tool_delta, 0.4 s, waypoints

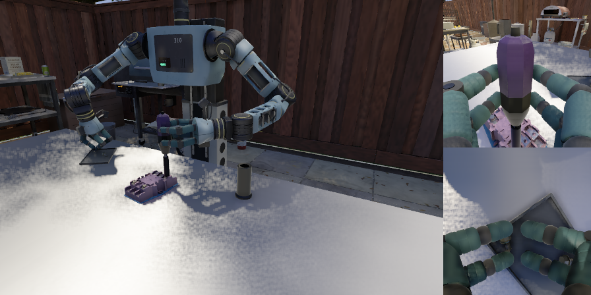R -477 363 974, 11 96 24, 90 0 -43, 6, tips 19 -11 109, 19 11 109, -19 12 109, -19 -11 109. L -155 214 694, -98 4 -21, -21 0 98, 27, tips 19 20 130, 19 -23 131, -19 -23 131, -19 20 130. Base. Camera 375, 0 34 94, 100 -1 0

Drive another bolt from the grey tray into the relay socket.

R500500500500500500501t500500500i500500500m500499500r500500500 L496499501500500500485t500475490i499539479m499539479r499463478 B500500500
